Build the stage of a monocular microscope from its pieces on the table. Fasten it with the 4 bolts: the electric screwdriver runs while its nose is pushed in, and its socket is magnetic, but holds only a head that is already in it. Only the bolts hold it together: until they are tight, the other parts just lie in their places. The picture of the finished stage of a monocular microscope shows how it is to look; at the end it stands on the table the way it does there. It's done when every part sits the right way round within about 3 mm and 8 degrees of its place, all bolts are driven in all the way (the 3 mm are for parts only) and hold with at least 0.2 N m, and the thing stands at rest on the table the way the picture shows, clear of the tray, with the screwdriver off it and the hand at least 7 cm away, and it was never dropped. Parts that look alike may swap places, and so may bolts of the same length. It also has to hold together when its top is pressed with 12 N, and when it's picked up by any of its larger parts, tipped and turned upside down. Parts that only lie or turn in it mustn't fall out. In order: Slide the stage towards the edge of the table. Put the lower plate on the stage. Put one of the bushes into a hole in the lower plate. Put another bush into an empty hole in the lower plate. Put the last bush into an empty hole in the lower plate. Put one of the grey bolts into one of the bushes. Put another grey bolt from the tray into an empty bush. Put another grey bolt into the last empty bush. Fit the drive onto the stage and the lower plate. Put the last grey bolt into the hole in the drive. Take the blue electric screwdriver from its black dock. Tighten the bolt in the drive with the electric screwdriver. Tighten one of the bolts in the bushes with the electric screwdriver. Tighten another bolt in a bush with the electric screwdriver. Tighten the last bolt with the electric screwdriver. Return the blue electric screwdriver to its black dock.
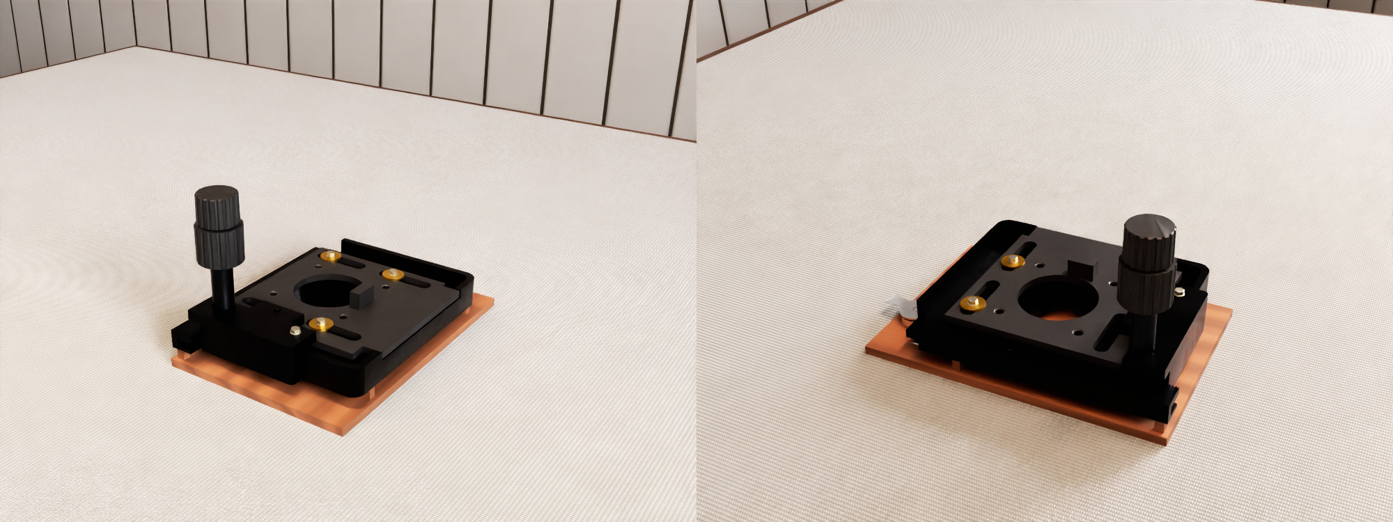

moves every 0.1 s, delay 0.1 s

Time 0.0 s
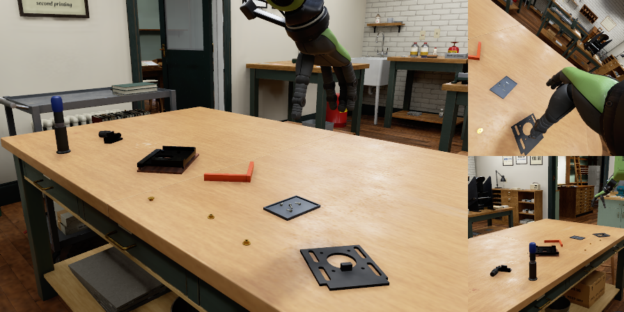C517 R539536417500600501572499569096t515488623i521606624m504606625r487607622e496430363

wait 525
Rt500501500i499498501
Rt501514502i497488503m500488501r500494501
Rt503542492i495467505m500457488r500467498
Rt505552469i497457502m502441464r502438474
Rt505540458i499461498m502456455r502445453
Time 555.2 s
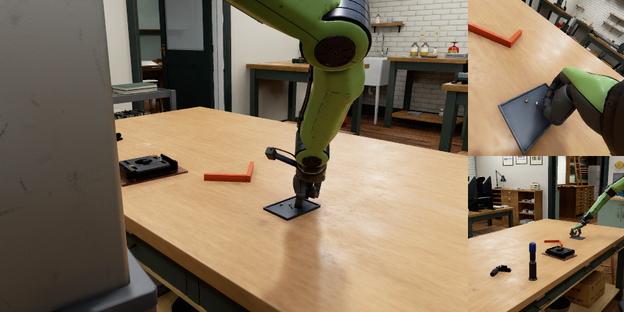C517 R541605467489599510535494594000t518541605i519554606m506543567r490541559e536504390

Rt500500501i500500501m500500497r500501497
Rt500498501i500502501m500501500r500501501
Rt500498501m500501504r500500504
Rt500497501m500500506r500499506
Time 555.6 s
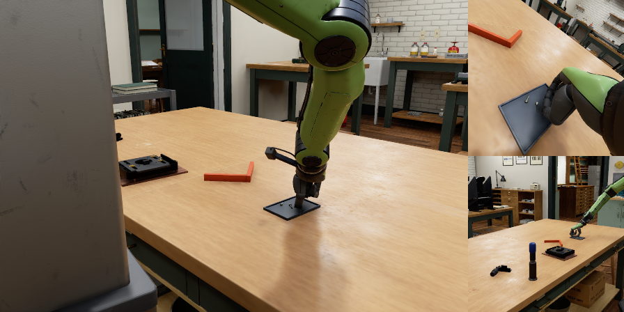C517 R541605467489599510535494594000t518540605i519556608m506544568r490542560e536504390

Rt500501500i500498499m500500505
Rt500504499i500496498m500500501r500500501
R500500500i500495498m500500497r500500497
hold
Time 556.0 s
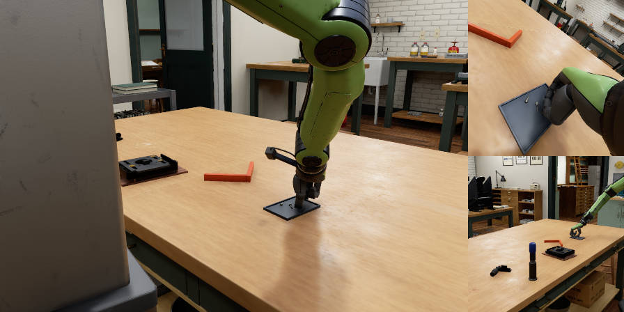C517 R541605467489599510535494594000t518541605i519554607m506543569r490541562e536504390

Rm500500497r500500497
Rm500500497r500501497
Rm500500497
Rt501503498m500500497r500501498
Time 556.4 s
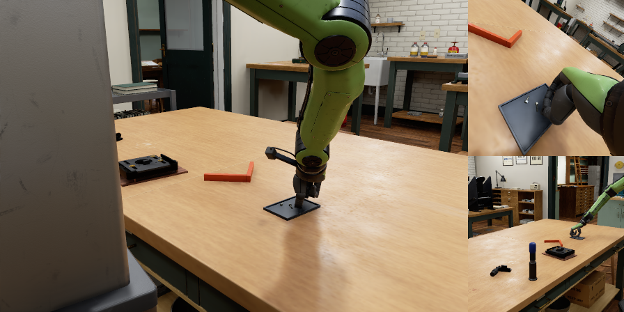C517 R541605467489599510535494594000t518541606i519554607m506543565r490542558e536504390

Rm500501498r500501498
hold
Rm500501499
Rm500501499
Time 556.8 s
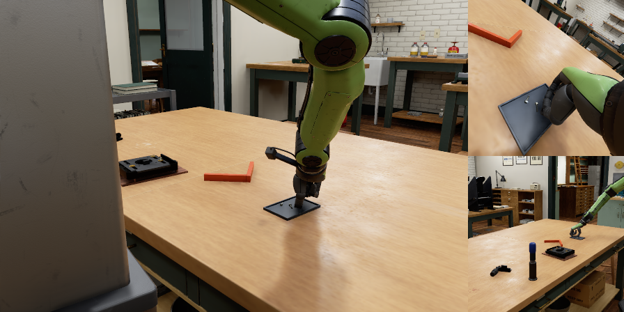C517 R541605467489599510535494594000t518541605i519554607m506545563r490543556e536504390

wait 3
Rt500503499
R499499500t500502499i501498499m500500501
R499497500i500499499m500499502r500500501
R500496500t500501500m500499503r500499502
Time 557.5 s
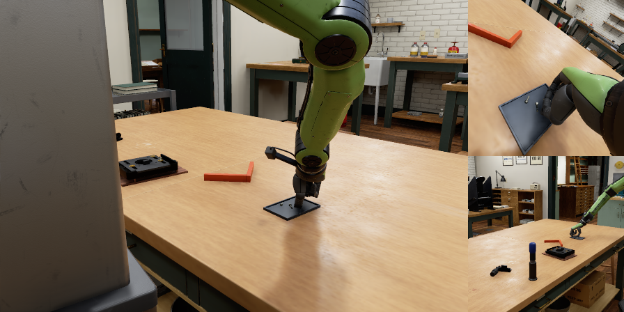C517 R541604467489599510535495594000t518541605i519554607m506545564r490543556e537504390

R500496500500501500500i500499500m500499504r500499503
R500497500500501500500i500499500r500499503
R499497500m500500503r500499503
Rm500500503r500499503
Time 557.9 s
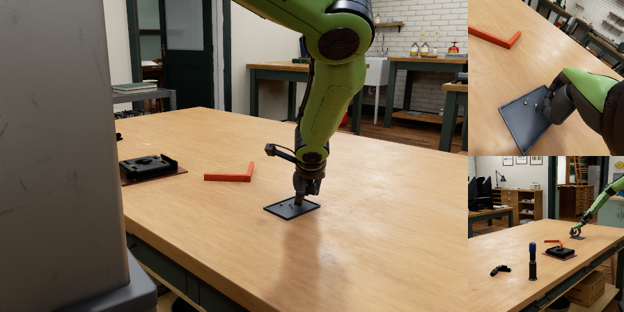C517 R541603467489599509536495593000t518541606i519554608m506544567r490541560e537502391

R500499500500500500500
R500499499m500500502
Rr500500501
Rm500500501
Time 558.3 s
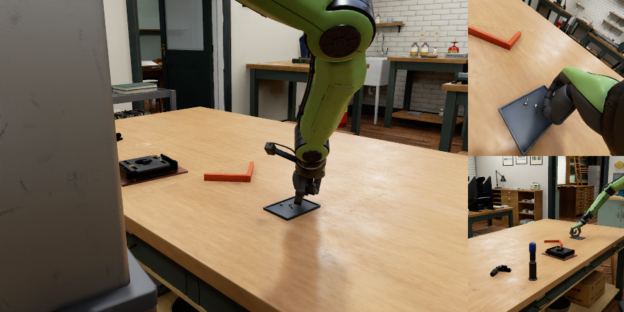C517 R541603467489599509536495593000t518541606i519554608m506544570r490541562e537501391

hold
Rt499500500m500500501
hold
R500500500
Rr500500501
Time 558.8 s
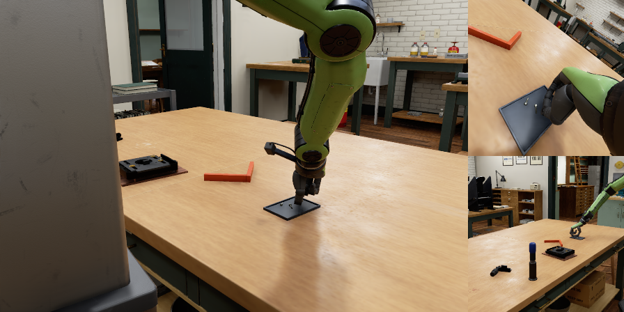C517 R541603467489599509536495593000t517541606i519554608m506543571r490541562e537501391

hold
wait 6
Rt501500500
hold
hold
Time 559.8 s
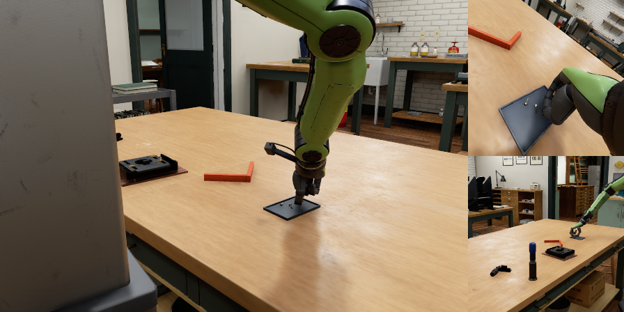C517 R541603467489599509536495593000t517541606i519554608m506543571r490541563e537501391

hold
hold
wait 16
Rt499500500
hold
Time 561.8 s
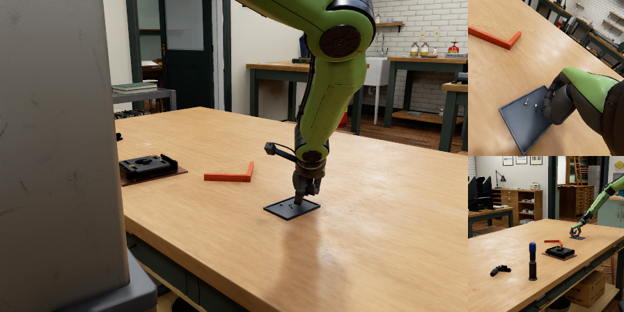C517 R541603467489599509536495593000t518541606i519554608m506543571r490541563e537501391

hold
hold
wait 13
Rt501500500
hold
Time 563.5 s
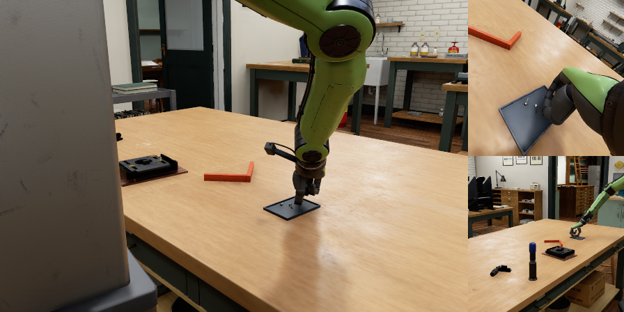C517 R541603467489599509536495593000t517541606i519554608m506543571r490541563e537501391

hold
hold
hold
hold
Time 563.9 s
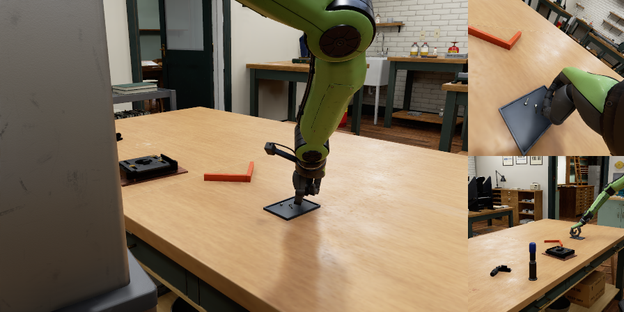C517 R541603467489599509536495593000t518541606i519554608m506543571r490541563e537501391

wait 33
R500498500
R500496500499500500500
R500492500499503499500
R500489501499507499500
R500488502500512499500
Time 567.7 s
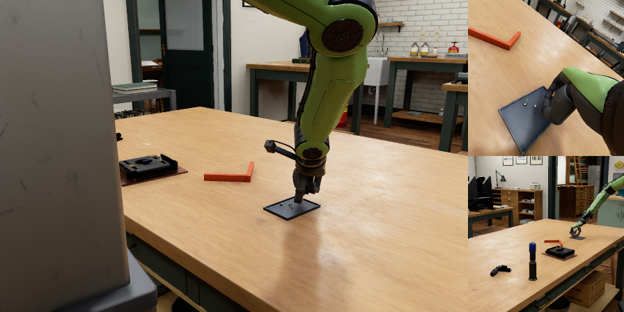C517 R541600467490599508540496591000t518541606i519554608m506543571r490541563e539497393

R500487502502515498500
R500486501503517497500
R500484500504518497500
R499482499506518497500
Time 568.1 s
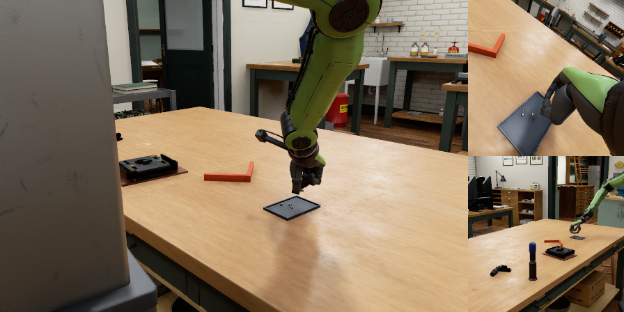C517 R542595468496599513558492581000t518541606i519554608m506543571r490541563e540491397

R498482497507517497500
R498484496507514497500
R498486496506511497500
R498490496505508498500
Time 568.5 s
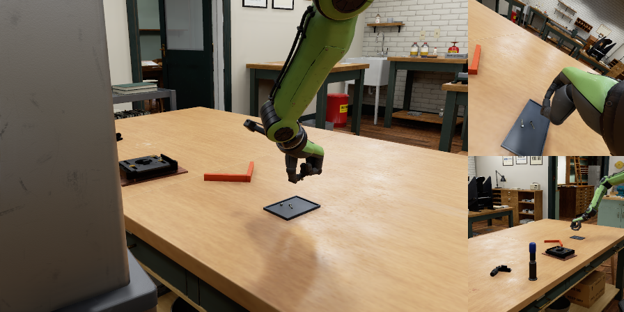C517 R541588468504597523575482564000t518541606i519554607m506543571r490541563e539486401

R499494497503505499500
R500497498
hold
R500500500500500500500
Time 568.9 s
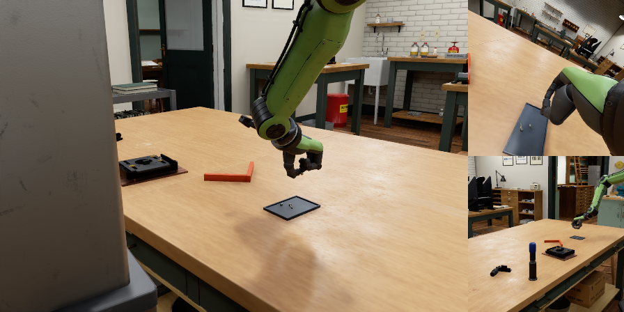C517 R541585467507596526578479559000t518541606i519554607m506543571r490541563e539484403

hold
hold
hold
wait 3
R498500501 B503500506
